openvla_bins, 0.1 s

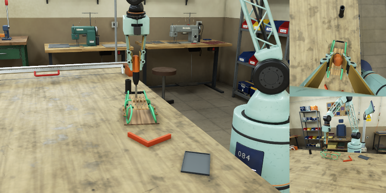R -45 -158 1497, -2 89 45, 99 -5 14, 33. Base. Camera 547, 1 -95 -30

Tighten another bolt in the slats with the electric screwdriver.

128 129 128 128 128 128 0 128 128 128
